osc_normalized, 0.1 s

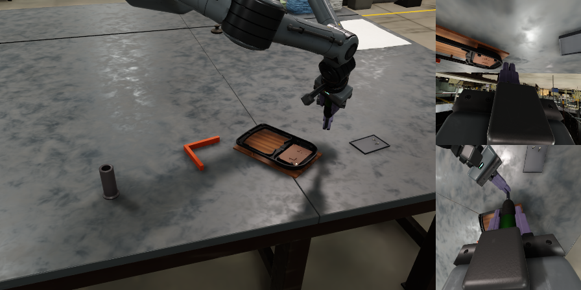R 456 93 208, -10 56 -82, 92 -26 -29, 31. L 438 197 75, 12 -64 -75, 98 18 1, 2. Base. Camera 659 -967 758, -40 73 -56, 88 48 0

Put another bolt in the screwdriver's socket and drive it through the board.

[0.002, -0.005, -0.002, 0.000, 0.000, 0.000, 1.00, 0.000, 0.000, 0.000, 0.000, 0.000, 0.000, 1.00, 0.000, 0.000, 0.000]
